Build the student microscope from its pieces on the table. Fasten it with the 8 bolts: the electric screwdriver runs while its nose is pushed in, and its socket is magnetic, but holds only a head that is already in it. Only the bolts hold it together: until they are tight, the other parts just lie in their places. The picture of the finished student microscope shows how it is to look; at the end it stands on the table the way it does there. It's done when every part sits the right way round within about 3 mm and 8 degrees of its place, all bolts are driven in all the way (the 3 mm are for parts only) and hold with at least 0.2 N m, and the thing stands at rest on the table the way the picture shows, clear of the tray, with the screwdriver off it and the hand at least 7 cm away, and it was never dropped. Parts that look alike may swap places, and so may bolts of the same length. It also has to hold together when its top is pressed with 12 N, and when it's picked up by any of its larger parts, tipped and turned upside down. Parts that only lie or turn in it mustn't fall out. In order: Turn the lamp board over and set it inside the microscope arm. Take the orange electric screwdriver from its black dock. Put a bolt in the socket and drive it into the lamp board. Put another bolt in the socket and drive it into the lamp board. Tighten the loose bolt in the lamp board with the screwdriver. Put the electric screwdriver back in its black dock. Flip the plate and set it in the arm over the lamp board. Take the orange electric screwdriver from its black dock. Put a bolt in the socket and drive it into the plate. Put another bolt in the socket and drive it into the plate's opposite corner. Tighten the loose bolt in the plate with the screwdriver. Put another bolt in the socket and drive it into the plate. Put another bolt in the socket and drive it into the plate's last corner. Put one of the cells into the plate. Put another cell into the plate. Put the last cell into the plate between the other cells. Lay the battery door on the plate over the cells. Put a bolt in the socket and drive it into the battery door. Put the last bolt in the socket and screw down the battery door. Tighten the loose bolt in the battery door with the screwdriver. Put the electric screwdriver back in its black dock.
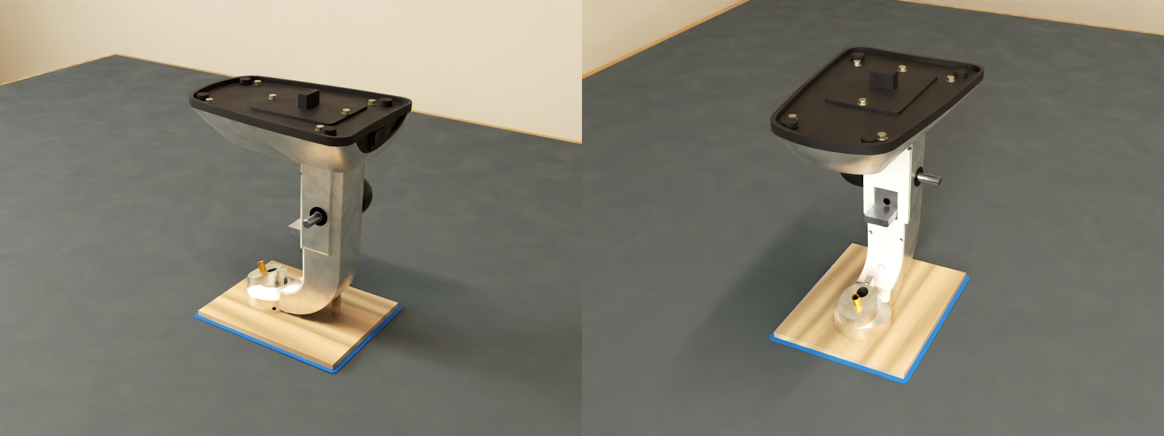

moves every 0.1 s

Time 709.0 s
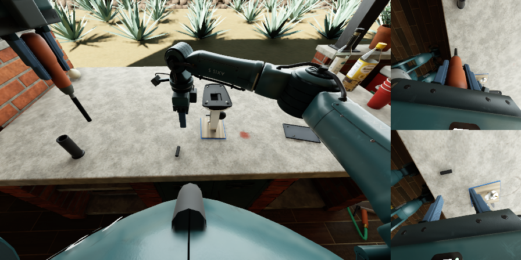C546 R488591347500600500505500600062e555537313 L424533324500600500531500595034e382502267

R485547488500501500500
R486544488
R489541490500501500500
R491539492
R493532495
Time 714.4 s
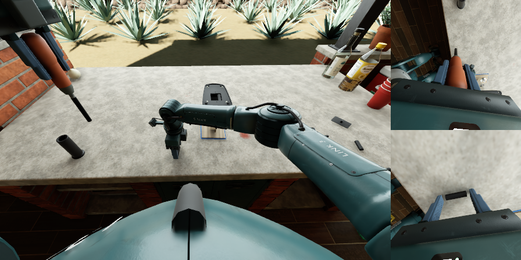C546 R479626340500600500508500600062e546556309 L424533324500600500531500595034e382502266

R500499500500500500493
hold
R500500500500500500493
R500500500501500500493
R500500500501500500493
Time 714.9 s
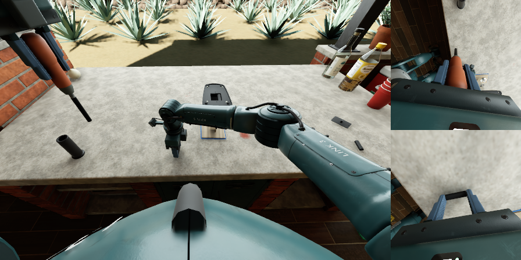C546 R479626339500600500508500600048e546556309 L424533324500600500531500595034e382502266

hold
R501500500
R501500500500500500493
R500500500500500500504
R500500500
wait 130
R500499500
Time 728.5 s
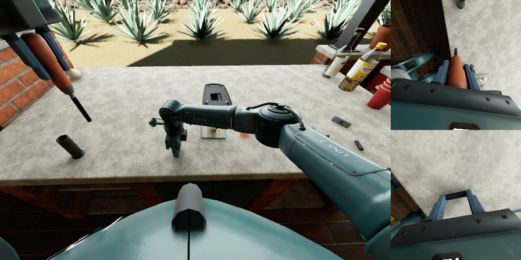C546 R479626340500600500508500600048e547556309 L424533324500600500531500595034e382502266

R500497500
R500491500500501500500
R500486500500503500500
R501479501500508500500
R503473503499515500500
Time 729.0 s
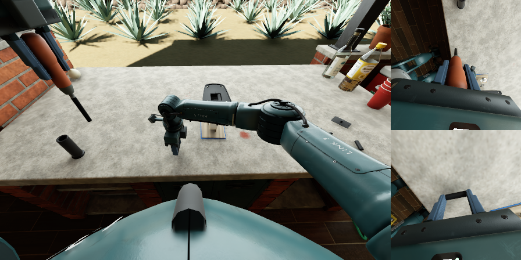C546 R480621340500600501513499599048e548554310 L424533324500600500531500595034e382502266

R505466505499523500500
R507463506500530500500
R509461508500537500500
R511461509500542500500
R511460510500545500500
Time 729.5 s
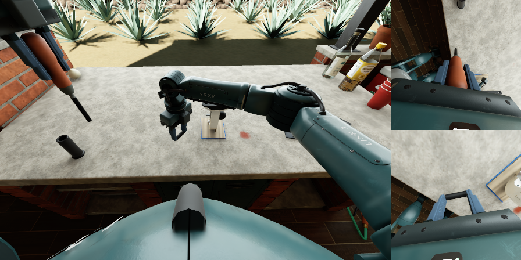C546 R484602344500600500565500576048e552545312 L424533324500600500531500595034e382502266

R510460509500545500500
R510461510500545500500
R510462510500545500500
R511465511500545500500
R514468513500545500500
